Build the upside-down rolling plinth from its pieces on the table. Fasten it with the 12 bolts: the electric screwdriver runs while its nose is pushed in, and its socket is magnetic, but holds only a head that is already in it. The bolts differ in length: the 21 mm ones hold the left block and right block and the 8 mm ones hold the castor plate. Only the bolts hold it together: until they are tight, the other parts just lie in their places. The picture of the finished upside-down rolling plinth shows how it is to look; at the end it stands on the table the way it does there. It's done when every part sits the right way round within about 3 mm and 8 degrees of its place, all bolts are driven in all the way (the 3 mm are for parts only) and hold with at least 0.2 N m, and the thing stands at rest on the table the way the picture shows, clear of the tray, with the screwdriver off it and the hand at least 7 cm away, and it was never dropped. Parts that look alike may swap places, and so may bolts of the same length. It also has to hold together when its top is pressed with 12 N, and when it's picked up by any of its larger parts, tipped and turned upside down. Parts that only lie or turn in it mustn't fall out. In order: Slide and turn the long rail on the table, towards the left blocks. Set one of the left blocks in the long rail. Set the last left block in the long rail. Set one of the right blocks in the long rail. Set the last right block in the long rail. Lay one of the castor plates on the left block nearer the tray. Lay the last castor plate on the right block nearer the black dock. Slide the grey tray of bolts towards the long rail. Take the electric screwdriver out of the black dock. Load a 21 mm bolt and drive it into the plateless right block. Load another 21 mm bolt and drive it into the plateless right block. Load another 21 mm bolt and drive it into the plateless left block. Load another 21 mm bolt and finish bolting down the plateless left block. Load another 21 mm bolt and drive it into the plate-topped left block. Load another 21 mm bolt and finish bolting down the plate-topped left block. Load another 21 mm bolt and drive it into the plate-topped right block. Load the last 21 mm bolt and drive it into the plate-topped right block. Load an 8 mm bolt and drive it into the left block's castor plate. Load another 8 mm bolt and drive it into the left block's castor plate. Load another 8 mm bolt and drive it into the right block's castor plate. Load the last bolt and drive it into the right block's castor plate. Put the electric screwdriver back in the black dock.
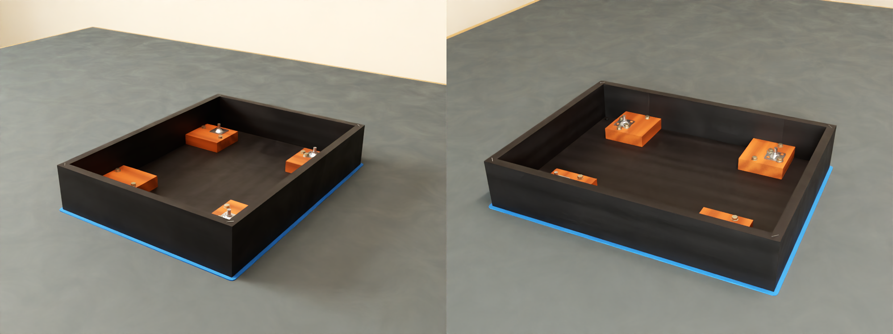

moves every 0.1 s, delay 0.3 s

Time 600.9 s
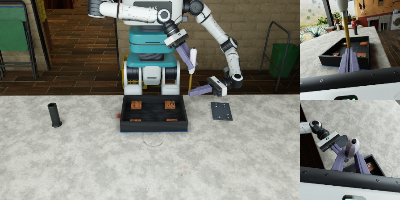C534 R551628520553577464443500418028e440567548 L548665522406511467466499594001e618640617

R499500500500511500500 L500500500499490501500
L500500499499494501500
R500500500 L500500499500498500500
hold
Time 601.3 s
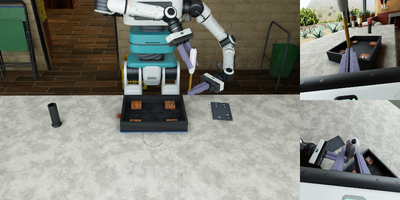C534 R551628520542577451424500435028e448564549 L548665522418511444444499583002e618640631

R500500500
hold
R500500500500501500500
hold
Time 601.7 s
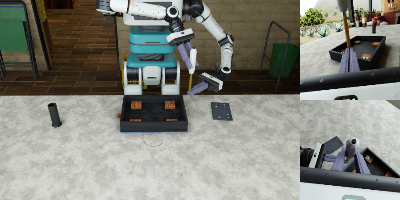C534 R551628519539576449421500439028e450563549 L549665522421511440440499580001e617640633

hold
hold
hold
hold
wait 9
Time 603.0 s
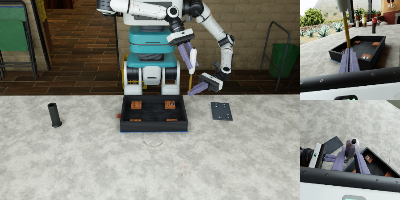C534 R551628519539577449420500440028e450563549 L549665522421511440440499580001e618640633

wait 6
L500500501500500500514
L500500501500500500513
hold
R500499500
hold
hold
L503500502
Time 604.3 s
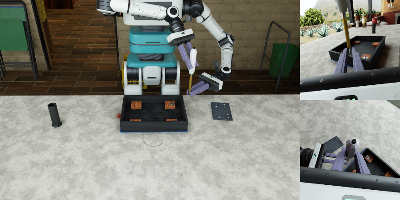C534 R551628519539577449420500440028e450563549 L549665522421511440440499580014e618640633

L510500507
L514501509498501497495
L511502505494501492500
L508503500492502487500
L506503498491503485505
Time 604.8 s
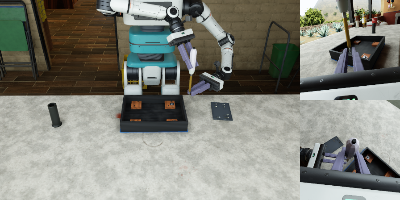C534 R551628519539577449420500439028e450563549 L551665524421511440440500580014e619639636

R498498498 L506503497490503485500
R495496494500499500500 L506503497490503485500e510490494
R490496487 L505503497491504484500
R484498478500498500500 L505503497491504484500
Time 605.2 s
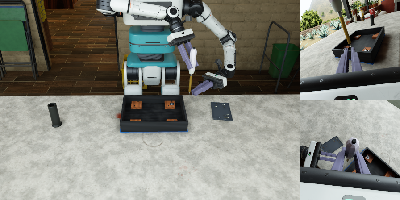C534 R551628519539577449420500440028e450563549 L555666524421518441444518581008e621636635

R479502471500497500500 L506503497491505485500
R475503465500497499500 L506503497491506485500
R473503462500497500500 L506503497491506485500
R473504462500497500500 L506503497491506485500
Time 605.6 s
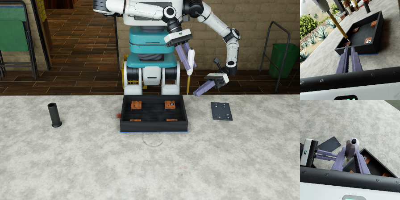C534 R545627512540577450422500437028e442565548 L557668523424529442458545579009e626631632

R477509467499498500500 L506503497491506485500
R483519476499498500500 L506503497491507485500
R490524485 L506503497491507485500
R496523494 L506503497492507485500
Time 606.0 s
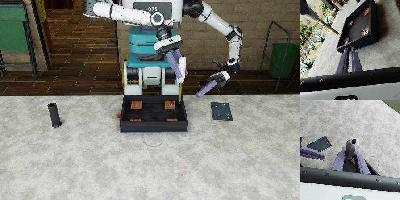C534 R534630495543577452425501434028e432570548 L560669521427539444478564574009e628627629

R499517500 L507502498492508486500
R501512501 L507502498492509486500
R500508501 L506503497492509486500
R500504500 L506503497492509486500
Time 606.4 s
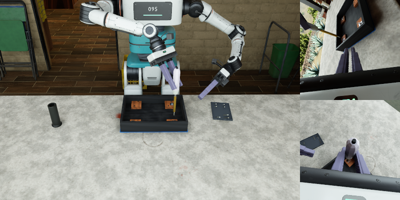C534 R530639489543576452426500433028e430575547 L562671520430547446499574567009e630625627

R500502500 L506503498493510486500
L506502498493510486500
L507503498493510486500
R500499501 L507503497493511487500
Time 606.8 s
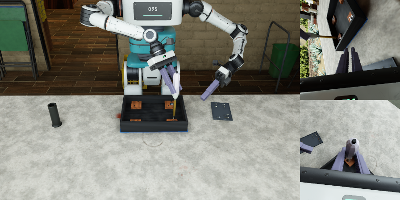C534 R530643490543576452426500433028e431578547 L565672519435557450528580554009e632622622

L506503497493511487500
L506502498494511487500
L507502498494512487500
L507503497494512487500
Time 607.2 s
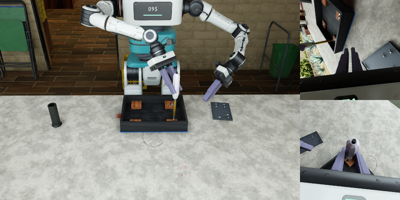C534 R530644490543577452426500433028e431578547 L568673518439564453550577540009e632621620

L506503497494512487500
L506502498495513488500
L506502498495513488500
L507503497495513488500
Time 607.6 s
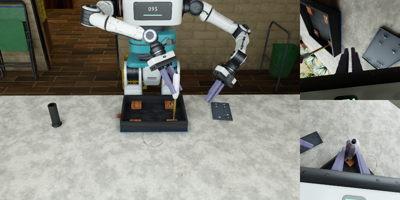C534 R530644490543577452426500433028e431578547 L571675517445571457570568522009e632620616

L507503498495513488500
L506502498496514488500
L506502498496514489500
L507502498496514489500
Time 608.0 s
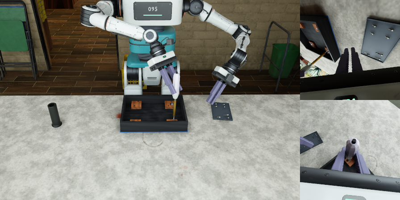C534 R530644490543576452426500433028e431578547 L574676516451578462584554501009e631620611

L507502499497515489500
L507501498497515489500
L507502498497515490500
L507502497498515490500
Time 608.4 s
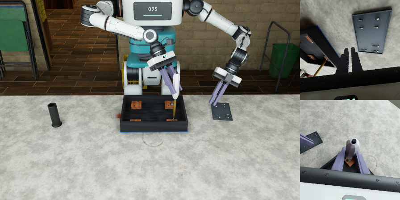C534 R530644490543576452426500433028e431578547 L577677515457584467590538479009e630620607

L507502497498515490500
L507502497498516490500
L506502498499516490500
L507502498499516490500
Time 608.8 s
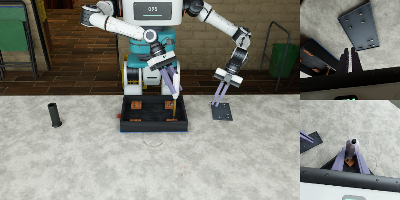C534 R530644490543576452426500433028e431578547 L580678514464589473587522456009e628621602

L507502498499516491500
L507502498499516492500
L507501497500516492500
L507501497500516491500
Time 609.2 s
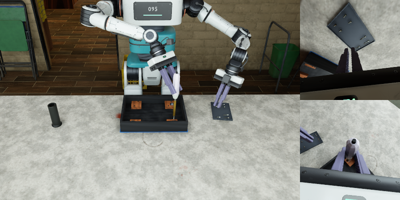C534 R530644490543577452426500433028e431578547 L583679513472594479576508435009e626620597

L507502498500517492500
L507502498501517492500
L506502498502517492500
L507501498502517493500
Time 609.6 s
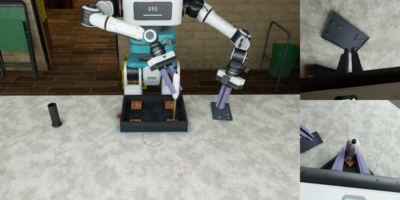C534 R530644490543577452426500433028e431578547 L586679511479597485557499418009e624620592

L507501498502517493500
L507501498502517493500
L507501498502517494500
L507501498503516495500
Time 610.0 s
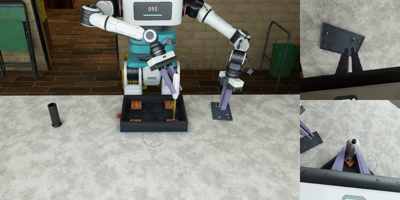C534 R530644490543577452426500433028e431578547 L590680510488599492530496405009e621619585

L506503498503514495500
L505506499502511496500
L503509499501507497500
L501511500
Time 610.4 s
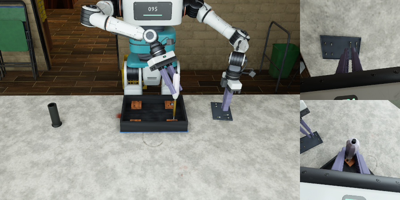C534 R530644490543576452426500433028e431578547 L593681509495600498507498400009e619618582

L500510500
L500507500
L500504500
hold
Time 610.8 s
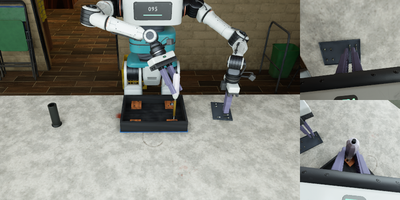C534 R530644490543576452426500433028e431578547 L594684509499600500495500400009e617618580

hold
hold
hold
hold
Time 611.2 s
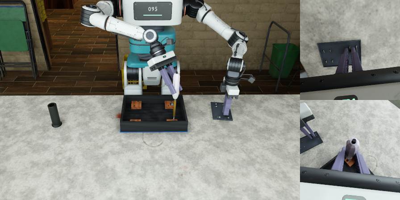C534 R530644490543576452426500433028e431578547 L594687509499600500496500400009e617619580

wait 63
R500500500 L500503500
R500501501 L500505500
R500502501 L499505500
R500503500 L500504500
R500503500 L500504500
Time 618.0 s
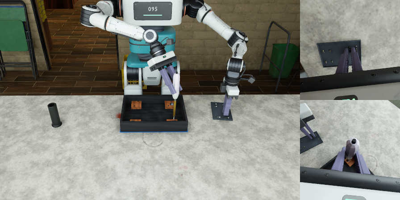C534 R530644490543576452426500433028e431578547 L594688509499600500496500400009e617619580

R500502500 L500504501
R500501501
R500501501 L501500500500500500491
R500503500
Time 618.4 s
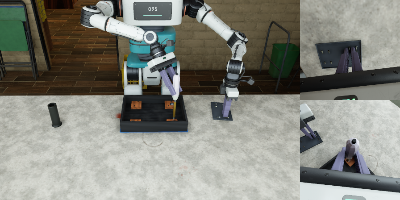C534 R530645490543576452426500433028e431578547 L594689509499600500496500400009e616620580

R500504500
hold
hold
hold
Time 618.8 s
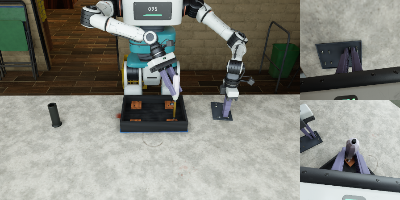C534 R530645490543576452426500433028e431579547 L594689509499600500495500400009e616620580

R500504500501500500500
hold
hold
hold
hold
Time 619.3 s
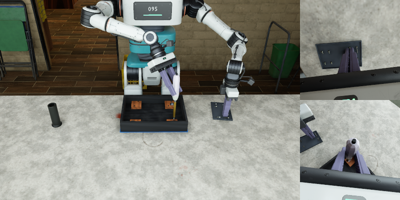C534 R530646490543576452426500433028e431579547 L594689509499600500496500400002e616620580

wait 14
R500502500
R500500499
R500499499
R501500500
R501500501
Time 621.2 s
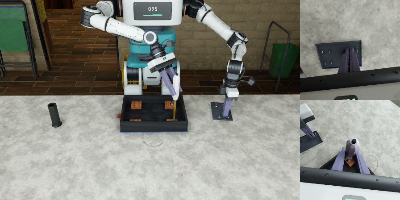C534 R530646490543576452426500433028e431579547 L594689509499600500496500400002e616620580

R500500502
hold
R498499500
hold
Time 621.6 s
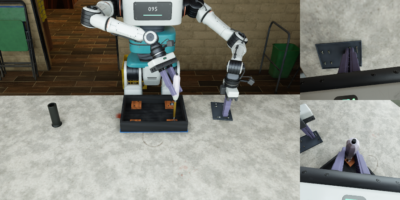C534 R530645490543577453426500433028e431579547 L594689509499600500496500400002e616620580

R499499499
R500499499
R501499499
R501499500
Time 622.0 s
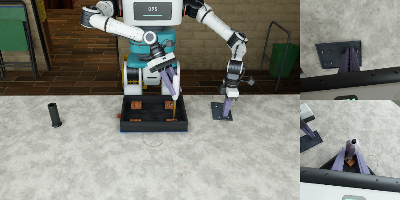C534 R530646490544577453426501433028e430579547 L594689509499600500495500400002e616620580

R501499501
R500498502
hold
R499499500
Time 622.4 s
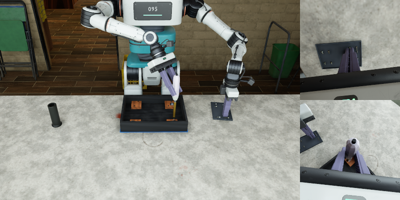C534 R530646490543577453426500433028e431579547 L594689509499600500496500400002e616620580

hold
R500501500
R500503500
R500504500
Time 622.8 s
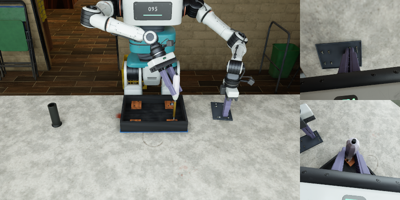C534 R530645490543577453426500433028e431579547 L594689509499600500496500400002e616620580

hold
R500504500
hold
hold
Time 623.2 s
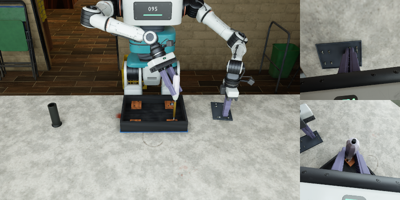C534 R530645490543577453426500433028e431579547 L594689509499600500496500400002e616620580

hold
hold
hold
hold
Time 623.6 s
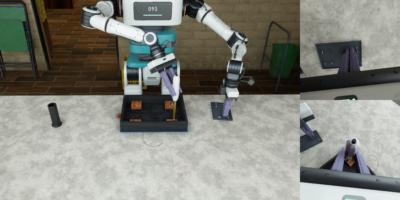C534 R530647490543577453426500433028e431579547 L594689509499600500495500400002e616620580

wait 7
R500501500 L499495500500499500500
R500503500 L499486501
R500504501 L498484501500496502500
R500505501 L495489502500490505500
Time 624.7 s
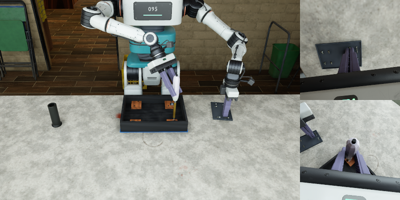C534 R530647490543577453426500433028e431579547 L594689509499600500496500400002e616620580

R500506501 L494494502500486507500
R499506501 L493497503500484507500
R499508501 L492498502501483508500
R499510501 L492498502501483508500
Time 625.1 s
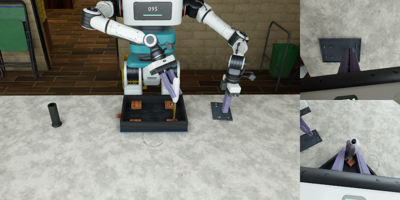C534 R530649490543577453426500433028e431580546 L593684509494600500507500400002e617619581

R499509500 L492498502502484508500
L492498502502484508500
R499508500501500500500 L492499502503484508500e504500506
L493498502504484508500
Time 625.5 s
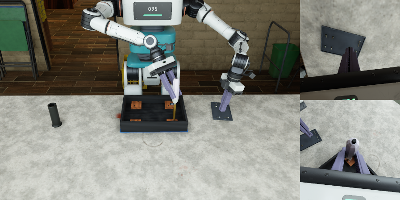C534 R530650490544576452426500433028e431581546 L589683511483599498532503405002e619620583

L493498502504484508500
L492499502504484508500
L492498502504484508500
R499508500 L493497502505484508500
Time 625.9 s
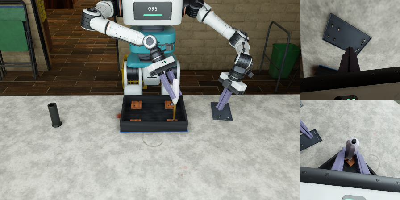C534 R530650490544576452426500432028e431582546 L585681512470595496556514418002e621621587

L493497502506485508500
L493498502506485509500
R500508500 L493498502506485509500
L493498502507485508500
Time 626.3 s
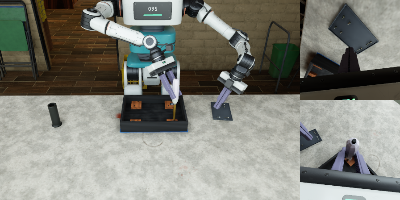C534 R530650490544576452426500432028e431582546 L582680513461592495570526434002e621622589

L493498502508485508500
L493498502508486508500
L493497502508486509500
R499508501 L493497502508486509500
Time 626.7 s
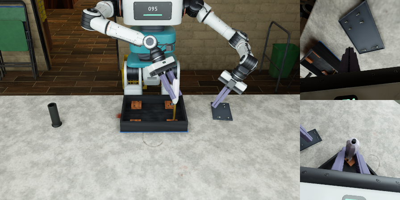C534 R530650490544576452426500432028e431582546 L579679514451587493579541455002e622623591

L493497502509486509500
L492497502510487508500
L492497502510488508500
L493497502510487509500
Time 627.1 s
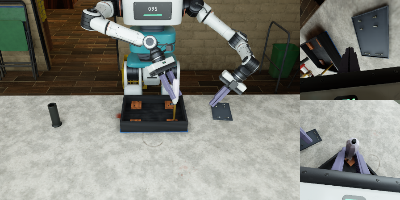C534 R530650490544576452426500432028e431582546 L576678515441580492580556479002e622625594

R500508500 L493498502510487509500
L493497502510488509500
L493497502511489509500
L493497502512489509500
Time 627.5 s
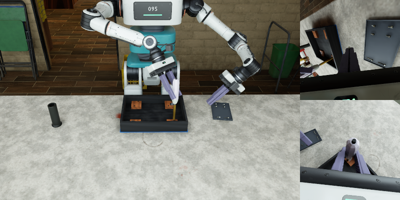C534 R530651490544576452426500432028e431582546 L572676516432573491573568504002e622627596

L493497502512489509500
L493497502512489509500
L493497502512490509500
R500508501 L493497502513491509500
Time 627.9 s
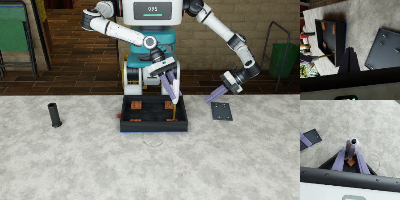C534 R530651490544576452426500432028e431582546 L569674517425565490560574529002e622628597

L493497502513491509500
L494497502513491509500
L494497502514491509500e501501503
L493496502514492509500
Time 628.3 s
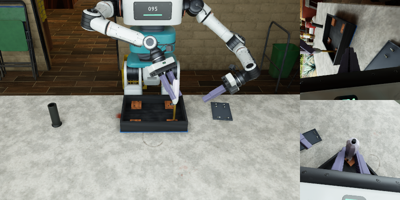C534 R530651490544576452426500432028e431582546 L566673518418556490544574552002e621630599

L494496502514492509500
R499507500 L494497503514493509500
L494497502514493509500
L493496502514493509500
